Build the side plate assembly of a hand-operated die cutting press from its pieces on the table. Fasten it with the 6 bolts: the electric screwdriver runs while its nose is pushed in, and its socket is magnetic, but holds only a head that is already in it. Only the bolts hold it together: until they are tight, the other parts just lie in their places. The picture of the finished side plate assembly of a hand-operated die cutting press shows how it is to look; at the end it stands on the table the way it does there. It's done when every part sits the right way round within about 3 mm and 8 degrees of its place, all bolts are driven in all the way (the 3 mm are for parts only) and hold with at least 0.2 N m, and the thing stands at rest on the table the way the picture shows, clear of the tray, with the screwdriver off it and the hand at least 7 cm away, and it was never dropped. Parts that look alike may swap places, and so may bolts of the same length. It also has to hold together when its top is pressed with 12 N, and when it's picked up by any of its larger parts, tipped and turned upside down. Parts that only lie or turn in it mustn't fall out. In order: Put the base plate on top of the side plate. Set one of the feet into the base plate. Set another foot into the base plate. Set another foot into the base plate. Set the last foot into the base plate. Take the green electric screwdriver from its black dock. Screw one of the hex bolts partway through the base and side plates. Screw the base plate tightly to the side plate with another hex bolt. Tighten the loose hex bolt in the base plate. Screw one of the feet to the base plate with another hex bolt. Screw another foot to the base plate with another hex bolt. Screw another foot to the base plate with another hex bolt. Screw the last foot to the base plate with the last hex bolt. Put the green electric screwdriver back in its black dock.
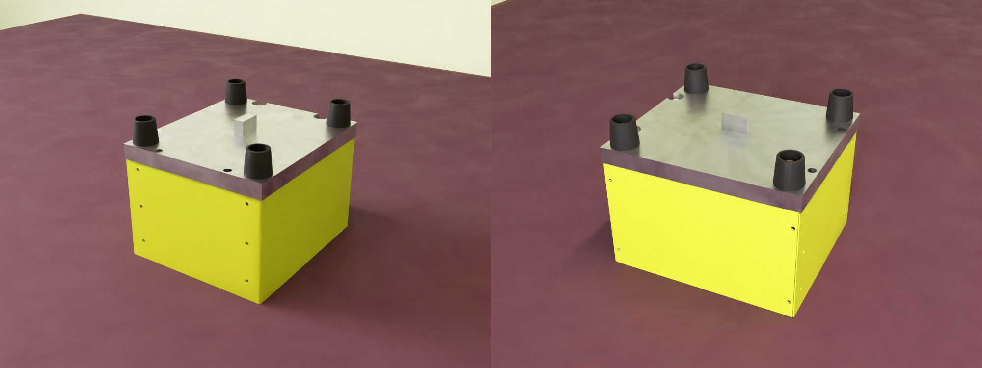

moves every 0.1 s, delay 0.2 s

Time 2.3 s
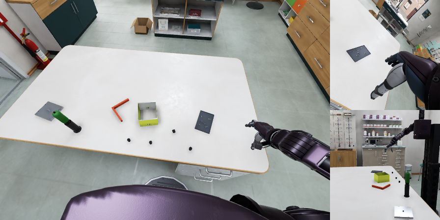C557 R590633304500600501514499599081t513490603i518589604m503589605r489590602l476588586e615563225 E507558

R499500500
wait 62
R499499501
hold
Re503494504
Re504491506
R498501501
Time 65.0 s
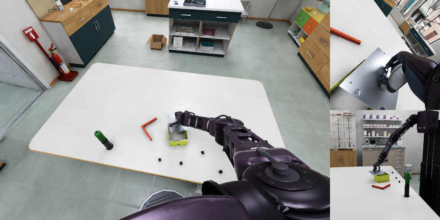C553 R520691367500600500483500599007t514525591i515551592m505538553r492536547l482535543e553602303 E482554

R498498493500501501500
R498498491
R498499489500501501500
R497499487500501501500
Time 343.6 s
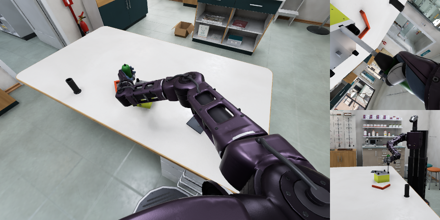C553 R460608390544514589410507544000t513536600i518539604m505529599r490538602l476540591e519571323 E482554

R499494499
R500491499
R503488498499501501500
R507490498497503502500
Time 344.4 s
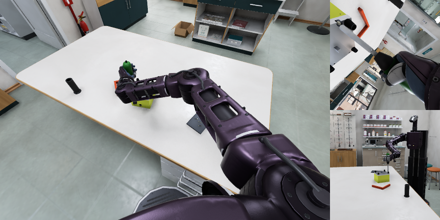C553 R463604389547518587412506546000t513536600i518539604m505529599r490538602l476540591e522568324 E482554

R533508497485512510500l499498499
R536510497483513511500
R538512497483514511500
R538513497484515511500e526500500
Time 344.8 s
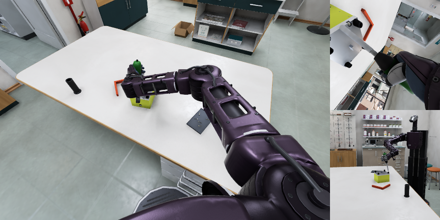C553 R476608388555542573419505558000t513536600i518539604m505529599r490538602l477540590e533567325 E482554

R539513496485516511500
R541514495485517511500
R543515494485517511500
R543516492486516511500
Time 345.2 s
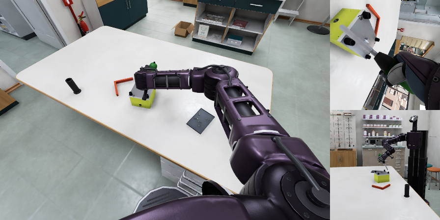C553 R492614386559564549432507573000t513536600i518539604m505529599r490538602l476540590e544567325 E482554

R542515491487516510500e528501494
R541515489488517509500e526494495
R541514488489517508500
R542513487490517508500e528497492
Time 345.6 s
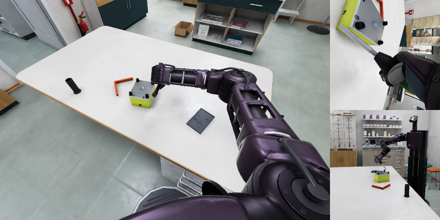C553 R509622383557579522448514585000t513536600i518539604m505529599r490538602l476540590e555568322 E482554

R542514487491516508500l498498500
R542515486492516507500
R541515484493516506500
R540515482494516505500l499497499
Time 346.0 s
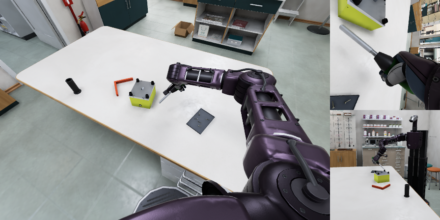C553 R526629377550587498467521592000t513536600i518539604m505529599r490538602l476541591e567568318 E482554

R539514481495515505500
R540514480495514505500
R540514479496514505500e526497483
R540515478496514504500
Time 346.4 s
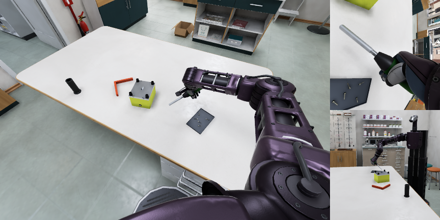C553 R542636370541589481485527595000t513536600i518539604m505529599r490538602l476540591e577569312 E482554

R539515478497513503500
R539514479498512503500
R540513479499512502500
R538513480499511502500
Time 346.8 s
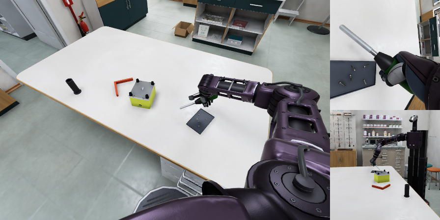C553 R558643361531590470502531595000t513536600i518539604m505529599r490538602l476540591e587569305 E482554

R534512480499510502500
R529510482499509502500
R523507485500507501500
R519505488500505500500
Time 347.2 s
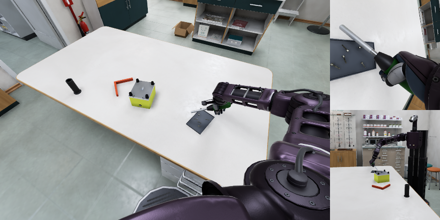C553 R573649353524590464515533593000t513536600i518539604m505529599r490538602l476540591e594568298 E482554

R513504491500504500500l499497499
R508502495
R503500497
R501499498501500500500
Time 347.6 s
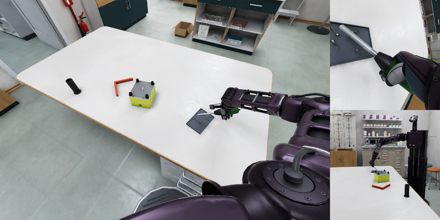C553 R580651349520590462521533592000t513536600i518539604m505529599r490538602l476540591e596567295 E482554

hold
hold
R499498500
hold
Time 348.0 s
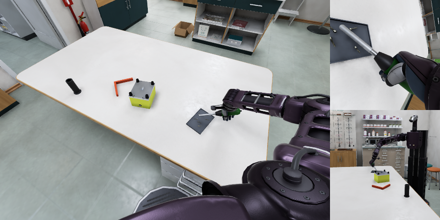C553 R580652348520591463522533592000t513536600i518539604m505529599r490538602l476540590e596567295 E482554

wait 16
Rl498498500
hold
hold
Rl499497499
hold
Rl500497499
hold
hold
hold
hold
hold
hold
hold
R499499499
R499500498
R500502497
R500503496
R500504496500499500500
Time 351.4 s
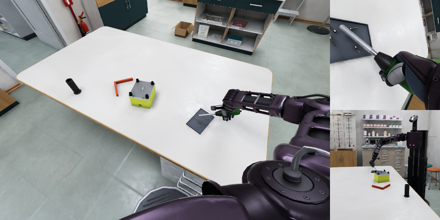C553 R581652348520591463521533592000t513536600i518539604m505529599r490538602l476540591e596567295 E482554

R500503496
R500503496
R500503497
R499504497
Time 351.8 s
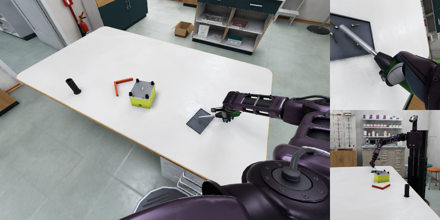C553 R581654347521591463521533592000t513536600i518539604m505528599r490538602l476540591e596567294 E482554

R498504498
R498504499
R498503499
R497502499
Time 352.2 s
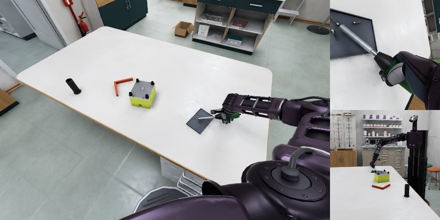C553 R581657346521591463521533592000t513536600i518539604m505528599r490538602l476540591e596569295 E482554

hold
R498499500
R498498500
hold
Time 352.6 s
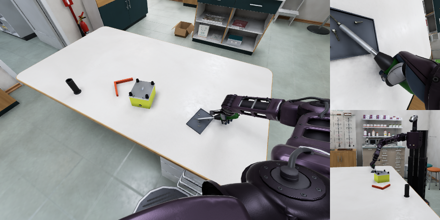C553 R580658346521591463521533592000t513536600i518539604m505528599r490538602l476540591e595569295 E482554

hold
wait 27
R498498500
R496497500
R493497501500499500500
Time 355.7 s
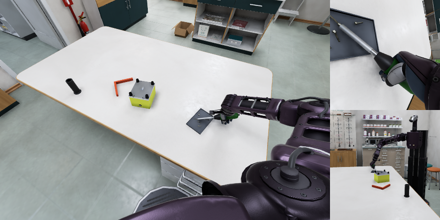C553 R580658346521591463521533592000t513536600i518539604m505528599r490538602l476540591e595569295 E482554

R492497503500498500500
R492498505501496500500
R493498508501494500500
R495498511500491500500
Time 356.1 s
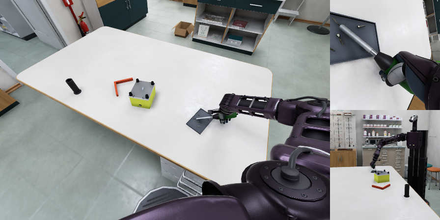C553 R578657347522591463518533593000t513536600i518539604m505528599r490538602l476540591e594570296 E482554

R496498512500490500500
R497499512500489500500
R497499512501489500500
R497498512501489500500
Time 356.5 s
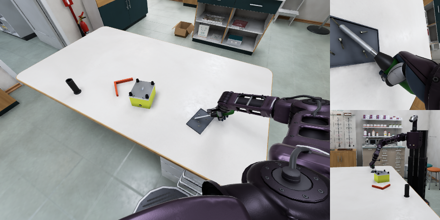C553 R576657352526590466506533594000t513536600i518539604m505528599r490538602l476540591e593571298 E482554

R497498512501489501500
R496498511500489501500
R495498511500489500500l500497499
R493498511501489500500
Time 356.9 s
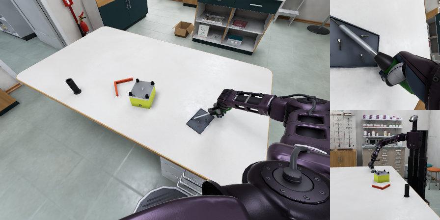C553 R575657358531591471491533594000t513536600i518539604m505528599r490538602l476540591e591571299 E482554

R493498511501489500500
R493498510501489500500i496471478
R492498509500489500500
R491498508500490500500
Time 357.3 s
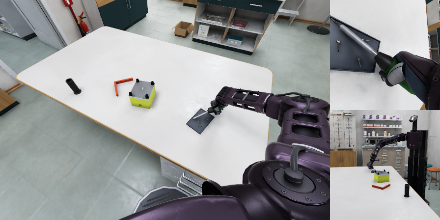C553 R573657363535591477476533591000t513536600i518539604m505528599r490538602l476540591e589572301 E482554

R490498504500492500500
R489499500501494500500
R489499498501494500500l499498499
R490499498500494500500
